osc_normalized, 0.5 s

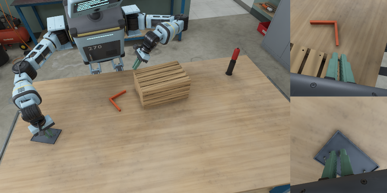R 629 -413 35, -1 0 -100, 46 -89 -1, 10. L 399 162 192, 5 -59 -81, -100 -9 0, 6. Base. Camera 1342 -26 931, -66 17 -73, 30 95 -4

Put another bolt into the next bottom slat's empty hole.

[0.000, 0.000, -0.057, 0.000, 0.000, 0.000, 0.82, 0.002, -0.001, -0.049, 0.000, 0.000, 0.000, 1.00, 0.000, 0.000, 0.000]
